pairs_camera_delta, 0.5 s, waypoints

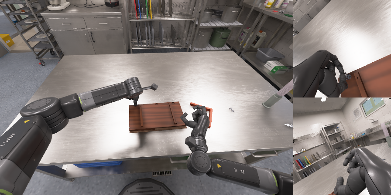R 194 58 555, -31 -51 80, 82 -57 -5, 19, tips 17 24 106, 17 71 107, 6 43 74, -10 40 66, -22 39 59. L -70 32 714, -2 74 67, 23 66 -72, 0, tips 18 -38 106, 20 -52 108, 6 -45 63, -10 -43 56, -22 -42 51. Base. Camera 602, 0 -67 -74

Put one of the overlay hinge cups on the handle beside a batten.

R: position x=+0 y=+0 z=+0 grip=+1 thumb thumb_x=+0 thumb_y=+0 thumb_z=+0 index index_x=+0 index_y=+0 index_z=+0 middle middle_x=+0 middle_y=+0 middle_z=-1 ring ring_x=+0 ring_y=+0 ring_z=-1 little little_x=+0 little_y=+0 little_z=+0 | L: position x=+0 y=+5 z=+5 rotation rx=-0.1 ry=-0.4 rz=-0.3 thumb thumb_x=+1 thumb_y=-4 thumb_z=-2 index index_x=+0 index_y=+4 index_z=-3 middle middle_x=+0 middle_y=+0 middle_z=+0 ring ring_x=+0 ring_y=+1 ring_z=+0 little little_x=+0 little_y=+0 little_z=+0
